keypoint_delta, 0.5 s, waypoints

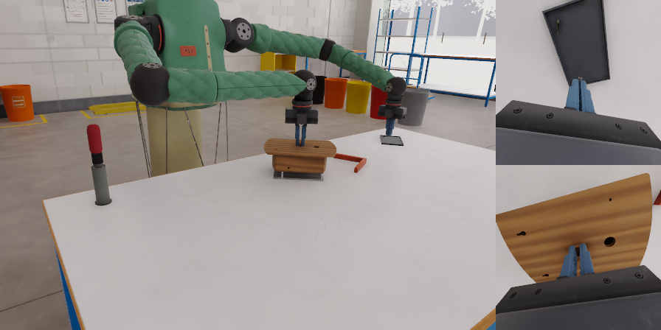R 189 362 1230, 1 100 0, 99 -1 -12, 8. L 655 424 1614, 0 100 1, 73 1 -69, 2. Camera 477, 0 34 94, 100 -1 0

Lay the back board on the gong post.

R499502499487499503514499500 L500500500497500502503500496
